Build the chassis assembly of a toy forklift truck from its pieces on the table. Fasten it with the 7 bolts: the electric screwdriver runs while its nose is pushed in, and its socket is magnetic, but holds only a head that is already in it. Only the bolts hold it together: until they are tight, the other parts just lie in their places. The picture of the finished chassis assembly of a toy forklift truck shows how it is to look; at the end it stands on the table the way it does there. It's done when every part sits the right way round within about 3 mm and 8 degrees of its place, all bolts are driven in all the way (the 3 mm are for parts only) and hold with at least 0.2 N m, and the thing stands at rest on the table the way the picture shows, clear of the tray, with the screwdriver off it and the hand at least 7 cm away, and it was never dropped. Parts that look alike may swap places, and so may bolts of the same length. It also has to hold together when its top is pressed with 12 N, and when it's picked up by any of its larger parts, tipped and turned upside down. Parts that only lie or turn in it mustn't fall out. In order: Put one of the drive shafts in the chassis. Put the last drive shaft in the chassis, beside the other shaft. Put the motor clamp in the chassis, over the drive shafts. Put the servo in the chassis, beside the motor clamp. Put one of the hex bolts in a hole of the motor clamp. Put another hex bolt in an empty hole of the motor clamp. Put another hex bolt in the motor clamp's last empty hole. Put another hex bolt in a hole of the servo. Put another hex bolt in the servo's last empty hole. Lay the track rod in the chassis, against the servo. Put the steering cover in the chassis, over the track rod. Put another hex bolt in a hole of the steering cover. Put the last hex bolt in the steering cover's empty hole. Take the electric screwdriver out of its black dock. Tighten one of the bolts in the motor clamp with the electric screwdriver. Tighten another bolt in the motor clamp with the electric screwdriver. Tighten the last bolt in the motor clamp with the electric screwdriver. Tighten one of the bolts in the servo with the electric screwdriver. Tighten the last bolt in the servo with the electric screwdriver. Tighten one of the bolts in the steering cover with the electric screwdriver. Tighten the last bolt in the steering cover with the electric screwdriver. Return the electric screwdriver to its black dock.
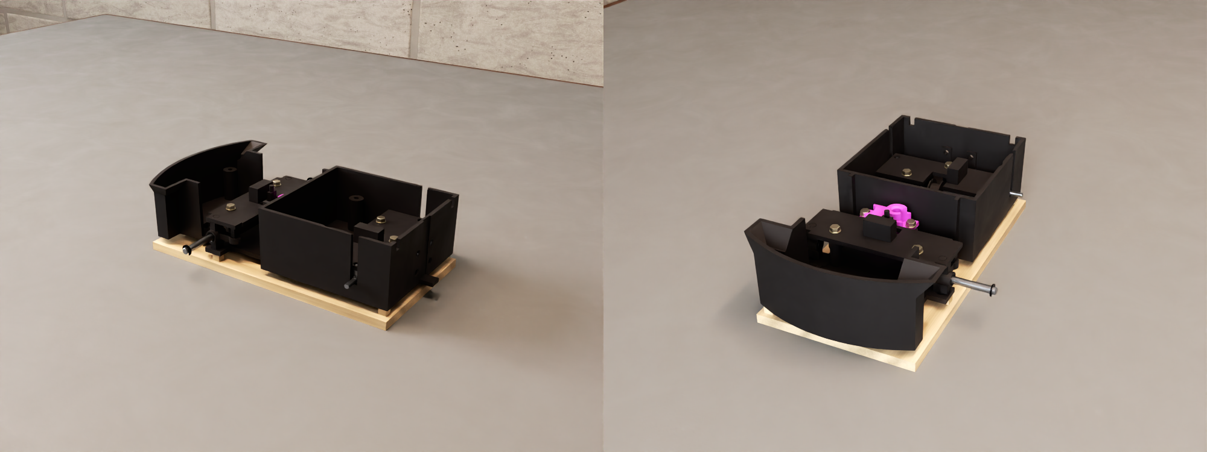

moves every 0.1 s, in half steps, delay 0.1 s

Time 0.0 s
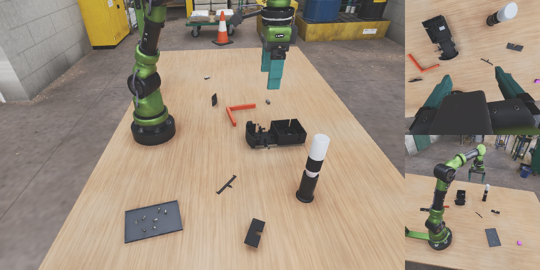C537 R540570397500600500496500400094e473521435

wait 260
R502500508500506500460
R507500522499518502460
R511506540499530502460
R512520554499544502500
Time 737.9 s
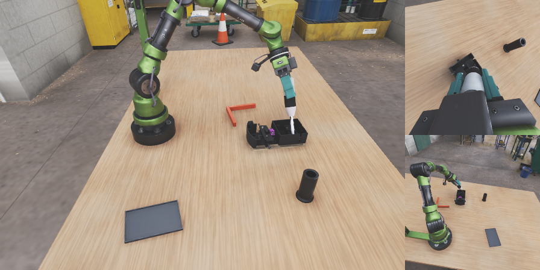C537 R572607439528581448465458416040e485529470

hold
hold
R500496500
hold
hold
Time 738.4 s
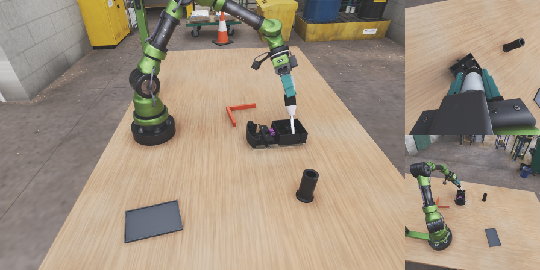C537 R572606439527581448465458416040e485528470

hold
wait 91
R498488499
R498464499
R489442494507498499500
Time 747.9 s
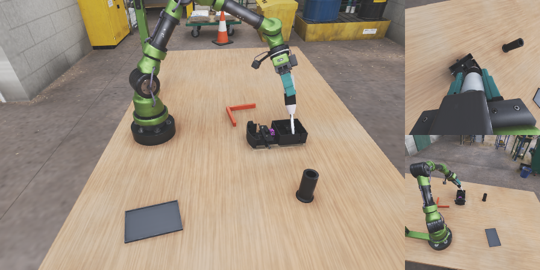C537 R571604439527581448465458416040e484528470

R474436481522498498500
R457446466537496499500
R446466457551494502500
R444486456555494502500
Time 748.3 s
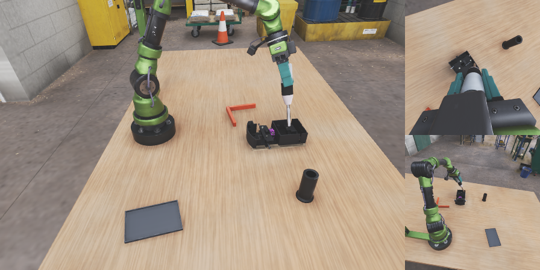C537 R565593434529589466467476409040e475521461

R450504462549496501500
R463516471536498501500
R478522482520498501500
R490520490508500502500
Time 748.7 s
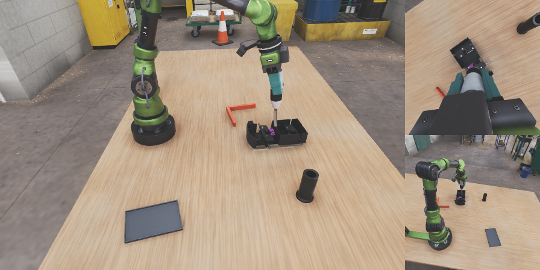C537 R555595427528596498470507405040e468518450

hold
hold
hold
hold
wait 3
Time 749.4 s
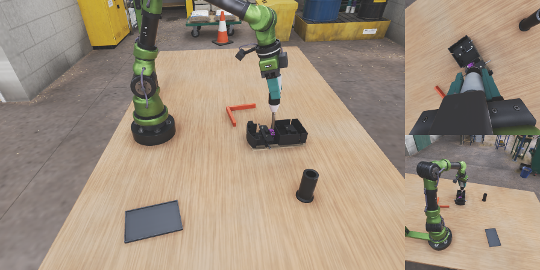C537 R555596426528596499470508405040e468518450

hold
hold
hold
hold
hold
hold
hold
hold
hold
R500498500501500498500
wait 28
R499500502
R499506502
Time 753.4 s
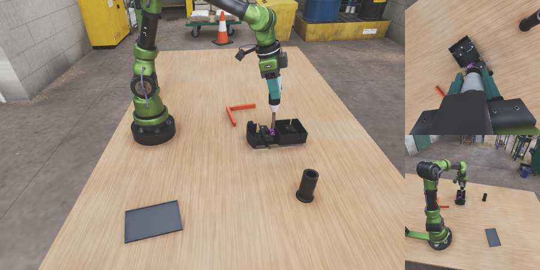C537 R555597426528596499470508405040e468518450

R499510502
R500512500
R502512501
R502510501
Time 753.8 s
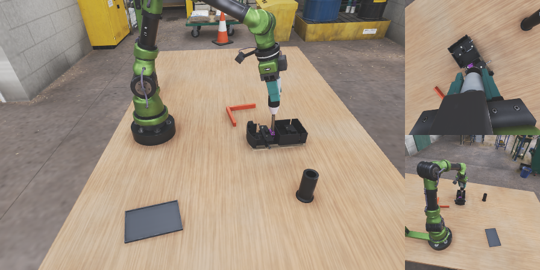C537 R555600426528596499470508405040e469518450

R502506501
R500504500
R500502500
R500502500
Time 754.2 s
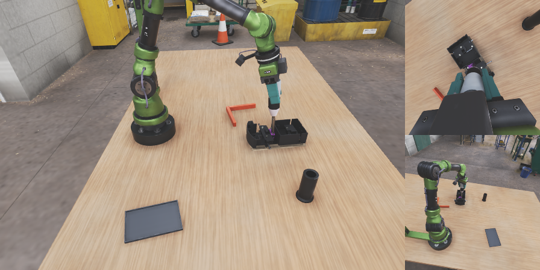C537 R555601426528596499470508405040e469519450

R501500503
R501500503
hold
R500502500
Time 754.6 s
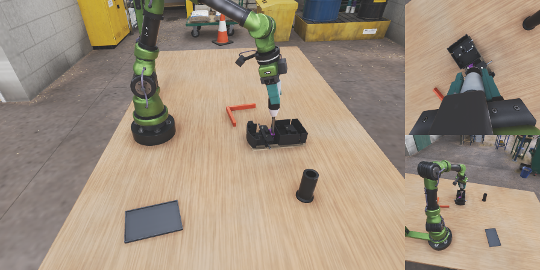C537 R555601427528596499470508405040e470519450

R501508498
R503510499
R503510499
hold
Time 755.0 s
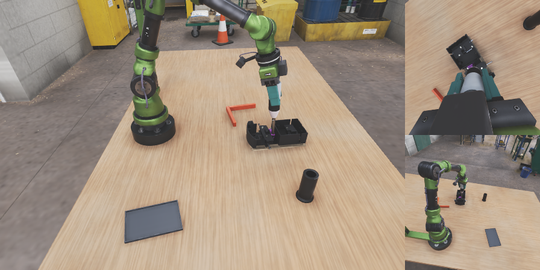C537 R555603427528596499470508405040e471519450

hold
hold
hold
hold
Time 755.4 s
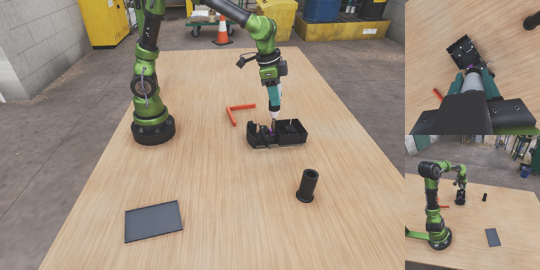C537 R556603426528596499470508405040e471519450

hold
hold
hold
hold
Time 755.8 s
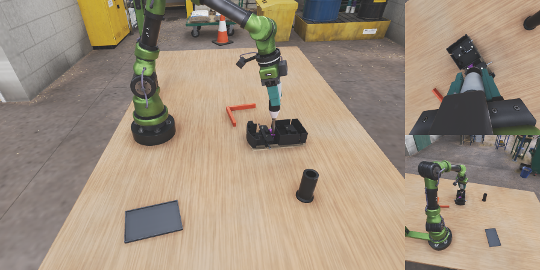C537 R556603427528596499470508405040e471519450

hold
hold
hold
hold
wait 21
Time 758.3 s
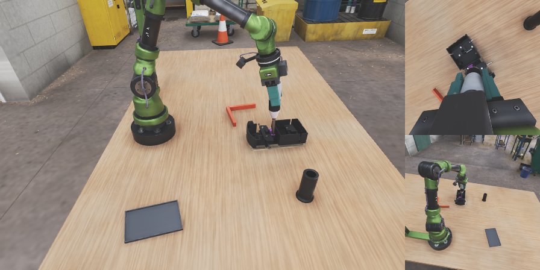C537 R556603427528596499470508405040e471519450

hold
hold
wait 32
R505504503498500504500
R512504504496500507500
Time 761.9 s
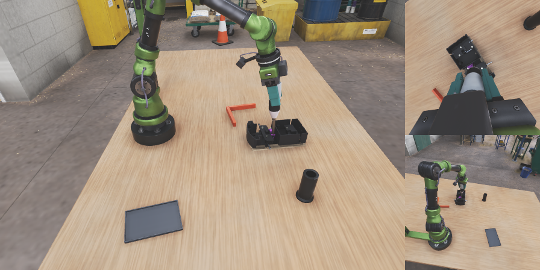C537 R556603427527596499470507405040e472519450

R510506503496500507500
hold
hold
R500506500
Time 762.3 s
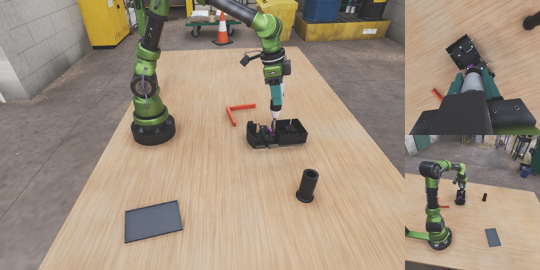C537 R557603427524597498469505405040e474520451

hold
hold
hold
hold
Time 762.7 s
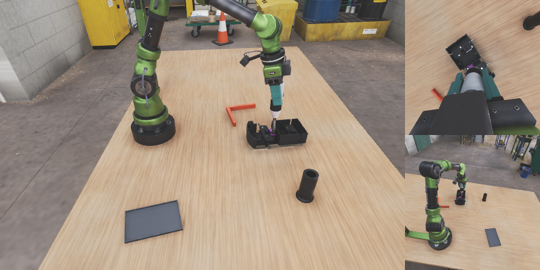C537 R557603427524597498469505405040e474520451

hold
hold
hold
hold
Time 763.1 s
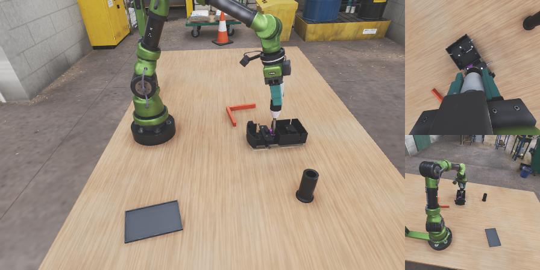C537 R557603427524597497469505405040e474520451

hold
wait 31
R504506502499500502500
R507508504497500505500
R509508505496500507500
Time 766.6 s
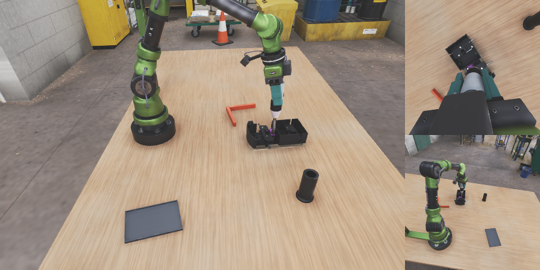C537 R558603427522597497469504405040e474520451

R507506504497500505500
R504506502498500504500
R502508501
hold
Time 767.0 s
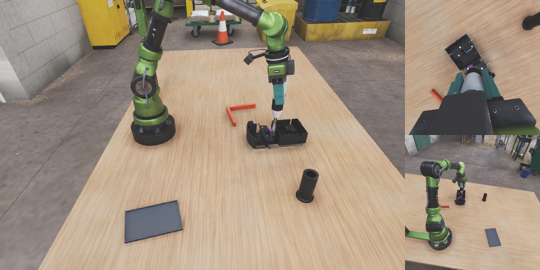C537 R559603428519598495469501405040e478522452

hold
hold
hold
hold
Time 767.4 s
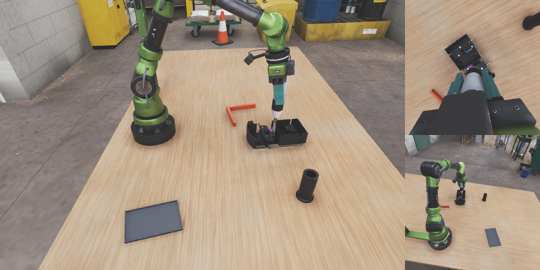C537 R559604428518598495469501405040e478522452

hold
hold
R499506502
hold
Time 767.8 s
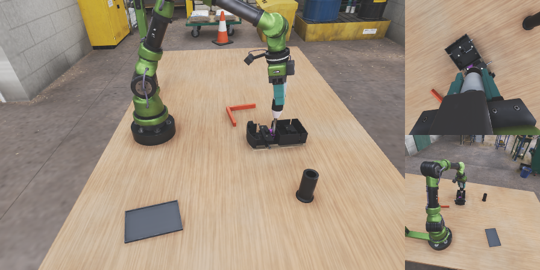C537 R559604428519598495469501405040e478522452

hold
R500506500
hold
hold
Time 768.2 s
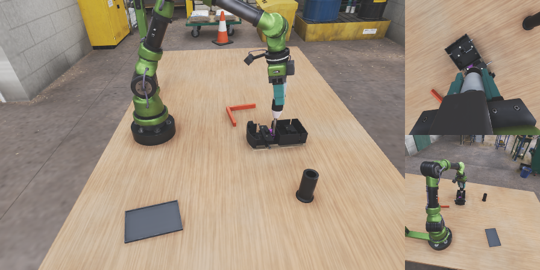C537 R559604428518598495470501404040e478522452

hold
hold
hold
R500506500
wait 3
R498506499
hold
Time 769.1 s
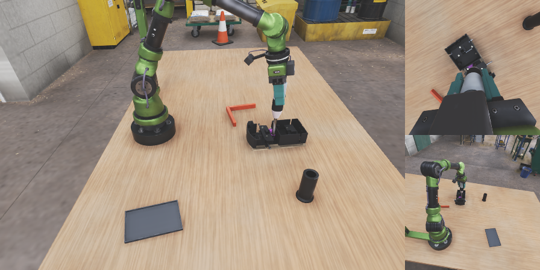C537 R559604428518598495470501405040e478522452

hold
hold
R500508500
hold
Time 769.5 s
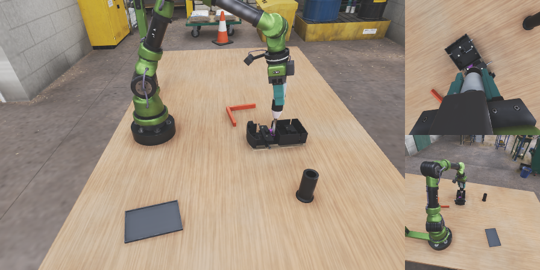C537 R559604428519598495470501405040e478522452

hold
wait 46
R500504500
R500500500
R499496497501500498500
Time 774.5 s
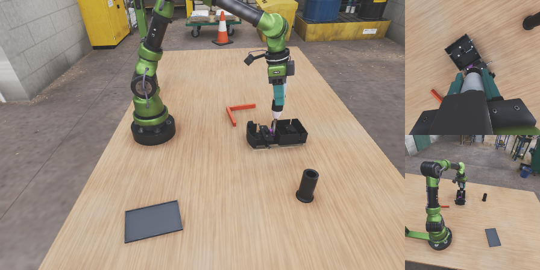C537 R559604428519598495469501405040e478522452

R497498489506500497500
R492502480512500495500
R489502474517502493500
R487502468519502494500
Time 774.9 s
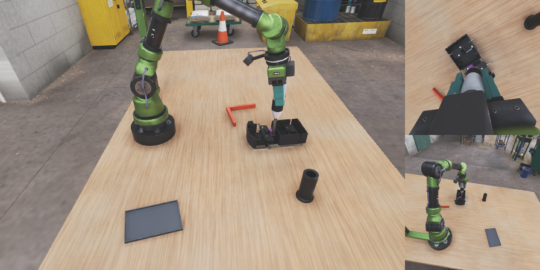C537 R558603425521598502470509405040e477521448

R488504467522500493500
R489506465523500494500
R491510466523500494500
R490510468523500494500
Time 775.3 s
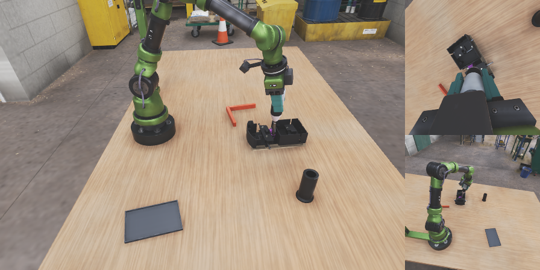C537 R556604419527594521471529409040e478522442

R491512475522500493500
R492512480517500493500
R496508486514500496500
R498504492510500498500
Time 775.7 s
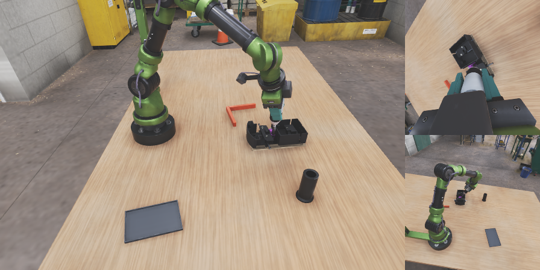C537 R554606413532587536473545415040e480524435

R499500497
R500496500
R500490500
R500488500
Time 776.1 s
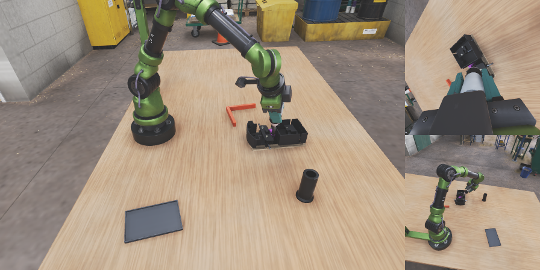C537 R554607413533586538473548416040e480525435

hold
hold
R500496500
hold
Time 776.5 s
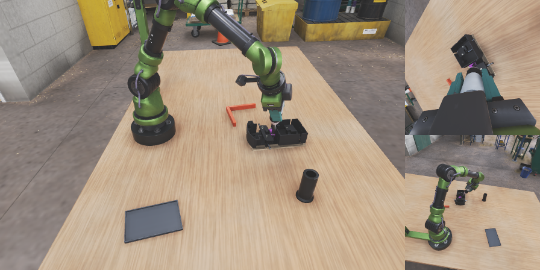C537 R554606413532586539473548416040e480524435

hold
hold
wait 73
R500484500
R502466501
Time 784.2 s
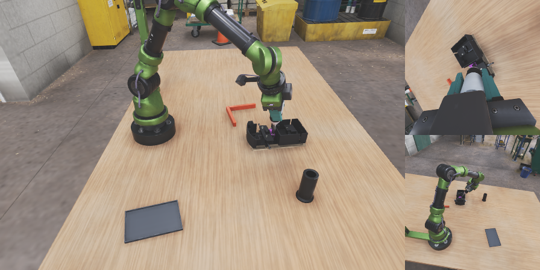C537 R554604413532586539473548416040e480524435

R503456511493500501500
R504458527485500503500
R506470548474502506500
R512480563464502508500
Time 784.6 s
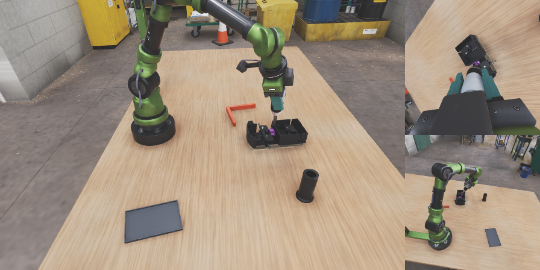C537 R555597418530591528471537412040e474521441

R512484570459500510500
R510488571460500511500
R509494564465502511500
R509498555470502509500
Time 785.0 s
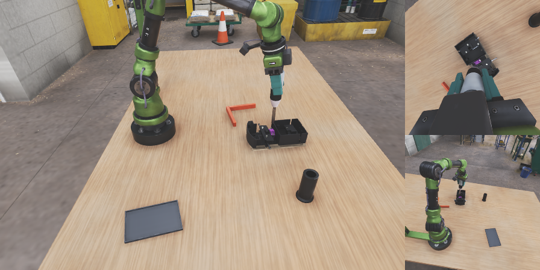C537 R557595433523597500469507405040e471519450

R507502538478500507500
R504506522487500502500
R502506510493500501500
hold
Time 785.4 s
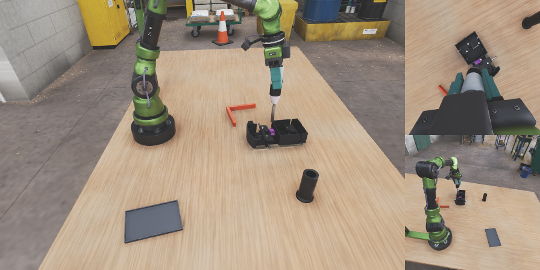C537 R558596439520597488469495405040e472520454

hold
hold
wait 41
R497500501
R497504501
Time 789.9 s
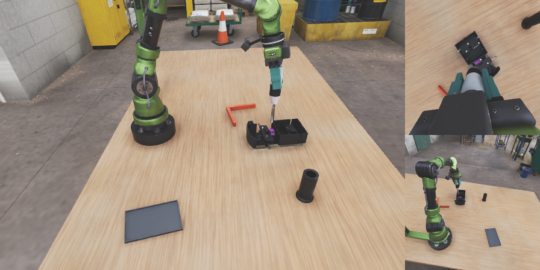C537 R558596439520597488469495405040e472520454

R497512501
R498516499
R498514499
R499512497
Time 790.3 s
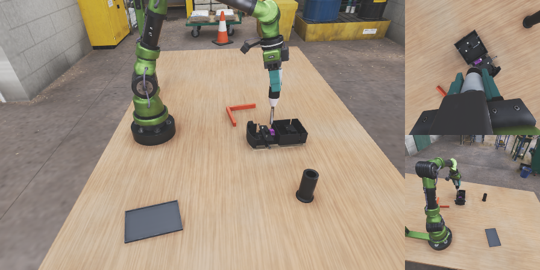C537 R558599439520597488469495405040e473520454

R499508497
R501506498
R500504500
R500502500
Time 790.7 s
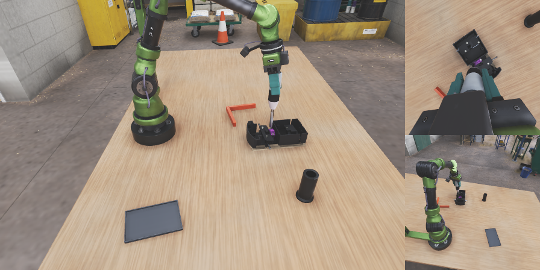C537 R558601438520597488469495405040e473520454

R500502500
R500504500
R501510498
R503512499
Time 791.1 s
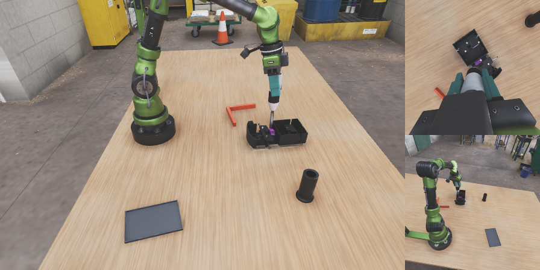C537 R558602438520597488469495405040e473520454

R500510500
R500506500
hold
R500506500
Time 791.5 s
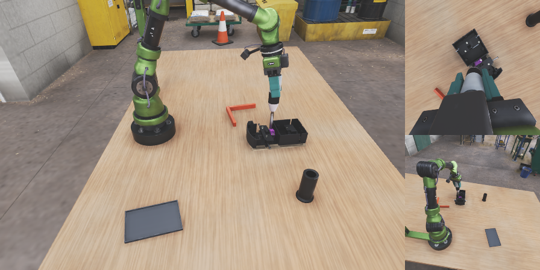C537 R558603438520597488469495405040e474520454

hold
hold
hold
hold
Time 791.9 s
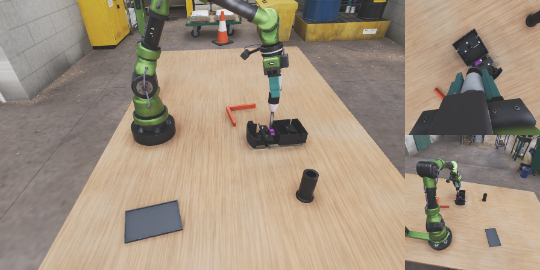C537 R558603438520597488469495405040e474520454

hold
hold
hold
hold
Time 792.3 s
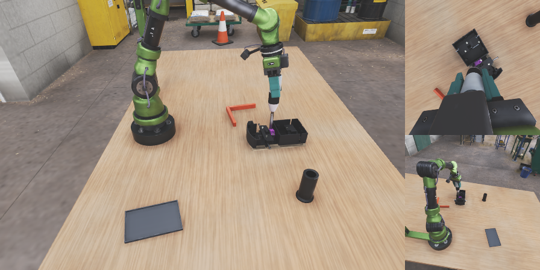C537 R558603438520597488469495405040e474520454

hold
hold
hold
hold
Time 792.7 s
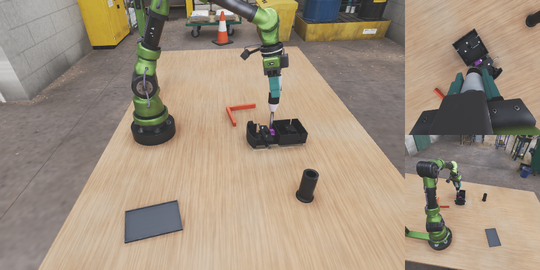C537 R558603438520597488469495405040e474520454

hold
hold
hold
hold
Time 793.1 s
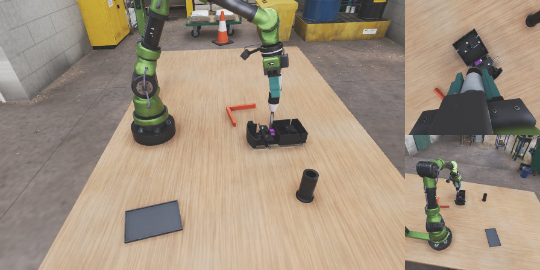C537 R558603438520597488469495405040e474520454

hold
hold
hold
hold
